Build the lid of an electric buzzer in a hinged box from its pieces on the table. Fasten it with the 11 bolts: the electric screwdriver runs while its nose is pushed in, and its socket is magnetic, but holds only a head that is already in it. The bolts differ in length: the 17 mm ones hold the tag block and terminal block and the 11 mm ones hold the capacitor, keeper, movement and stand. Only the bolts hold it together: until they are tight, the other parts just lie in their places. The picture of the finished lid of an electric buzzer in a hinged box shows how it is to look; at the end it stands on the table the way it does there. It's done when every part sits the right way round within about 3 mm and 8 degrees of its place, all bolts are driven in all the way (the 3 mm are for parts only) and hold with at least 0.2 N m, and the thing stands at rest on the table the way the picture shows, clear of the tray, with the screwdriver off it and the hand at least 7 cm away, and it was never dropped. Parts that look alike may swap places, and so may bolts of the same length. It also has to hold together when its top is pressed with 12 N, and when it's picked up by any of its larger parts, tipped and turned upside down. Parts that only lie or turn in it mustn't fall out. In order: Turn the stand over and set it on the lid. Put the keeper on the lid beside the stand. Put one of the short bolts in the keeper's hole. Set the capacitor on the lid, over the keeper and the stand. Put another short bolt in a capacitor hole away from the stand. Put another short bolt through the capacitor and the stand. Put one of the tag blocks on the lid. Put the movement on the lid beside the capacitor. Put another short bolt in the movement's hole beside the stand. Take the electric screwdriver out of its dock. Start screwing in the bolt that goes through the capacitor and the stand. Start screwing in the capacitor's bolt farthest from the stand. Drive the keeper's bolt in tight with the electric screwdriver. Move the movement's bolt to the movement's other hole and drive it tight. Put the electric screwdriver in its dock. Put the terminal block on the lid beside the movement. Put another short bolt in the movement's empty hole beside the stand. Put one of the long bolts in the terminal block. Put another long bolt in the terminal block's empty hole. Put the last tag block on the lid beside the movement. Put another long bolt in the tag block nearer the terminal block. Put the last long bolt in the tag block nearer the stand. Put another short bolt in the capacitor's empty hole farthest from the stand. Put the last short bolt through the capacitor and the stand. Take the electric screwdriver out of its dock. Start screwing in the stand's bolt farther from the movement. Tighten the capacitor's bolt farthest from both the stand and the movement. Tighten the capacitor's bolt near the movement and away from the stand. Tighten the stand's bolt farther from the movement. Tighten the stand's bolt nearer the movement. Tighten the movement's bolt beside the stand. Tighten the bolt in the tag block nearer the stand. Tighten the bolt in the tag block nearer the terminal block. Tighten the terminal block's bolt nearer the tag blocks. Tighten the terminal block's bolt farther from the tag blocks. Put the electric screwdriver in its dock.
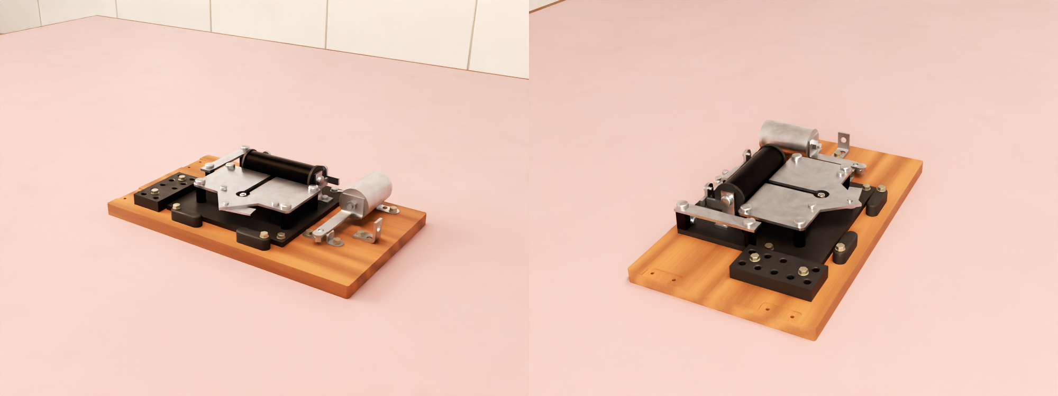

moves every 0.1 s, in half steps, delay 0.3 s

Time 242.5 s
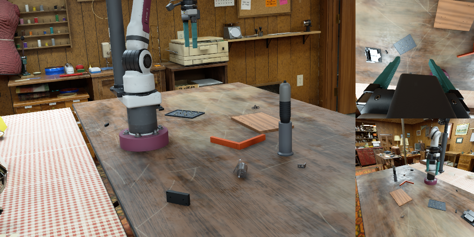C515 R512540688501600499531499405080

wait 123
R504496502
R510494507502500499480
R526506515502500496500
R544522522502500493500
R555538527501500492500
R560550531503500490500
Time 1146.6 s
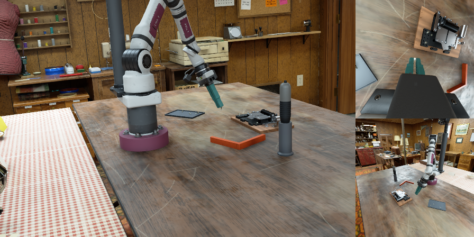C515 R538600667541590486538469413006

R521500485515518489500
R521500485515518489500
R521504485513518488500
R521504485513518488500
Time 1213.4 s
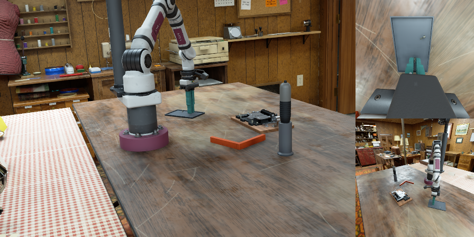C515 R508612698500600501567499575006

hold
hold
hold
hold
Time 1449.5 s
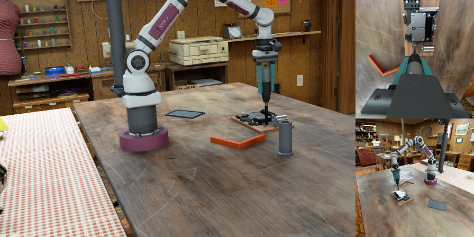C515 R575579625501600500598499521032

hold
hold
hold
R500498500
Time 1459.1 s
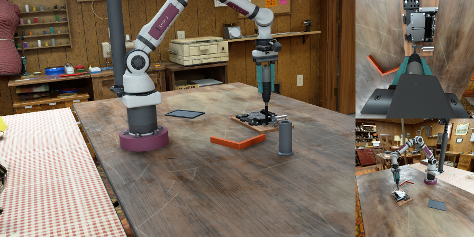C515 R575579626502600500598498521032

hold
hold
hold
hold
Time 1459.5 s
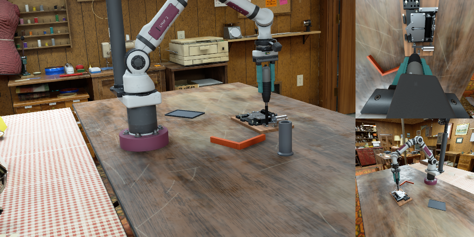C515 R575579626502600500598498521032

R499504498
R500506497
hold
R500506497
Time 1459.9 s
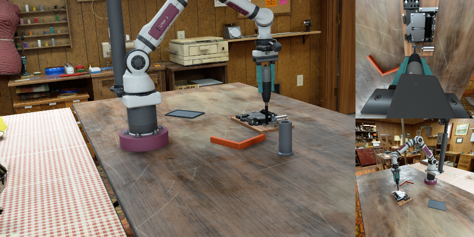C515 R575579626502600500598498521032

R499508498
hold
hold
hold
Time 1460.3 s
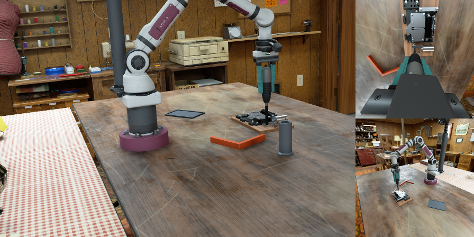C515 R575579625501600500598499521032

hold
hold
hold
hold
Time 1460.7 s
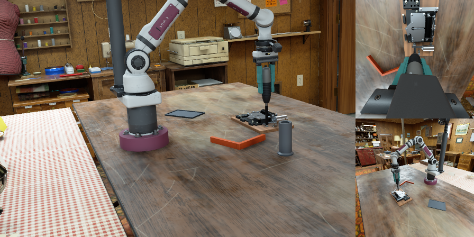C515 R575579626501600500598499521032

hold
hold
hold
hold
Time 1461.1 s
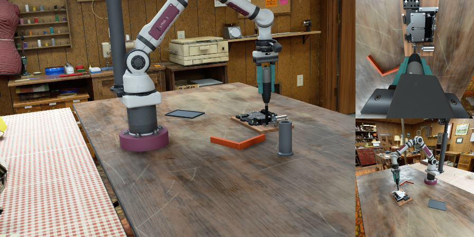C515 R575579626501600500598499521032

hold
hold
hold
hold
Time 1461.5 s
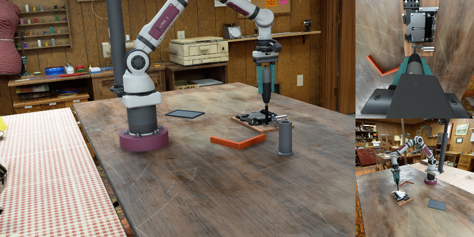C515 R575579625501600500598499521032

hold
hold
hold
hold
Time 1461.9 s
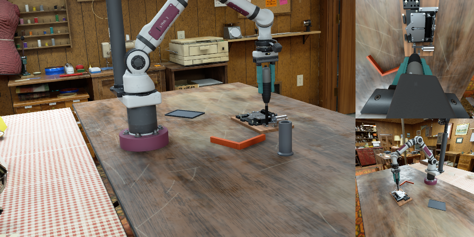C515 R575579626501600500598499521032

hold
hold
hold
hold
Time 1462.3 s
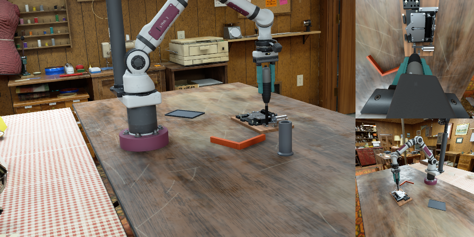C515 R575579626501600500598499521032

hold
hold
hold
hold
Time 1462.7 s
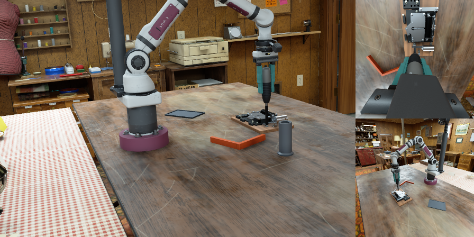C515 R575579626501600500598499521032

hold
hold
hold
hold
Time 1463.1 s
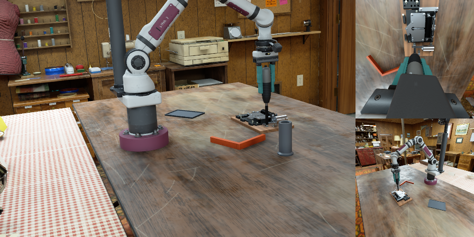C515 R575579626501600500598499521032

hold
hold
hold
hold
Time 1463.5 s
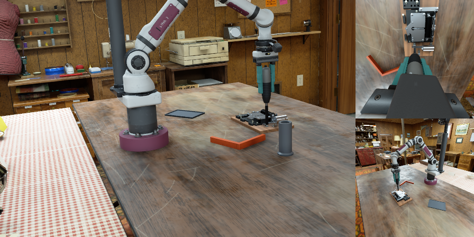C515 R575579626501600500598499521032

hold
hold
hold
hold
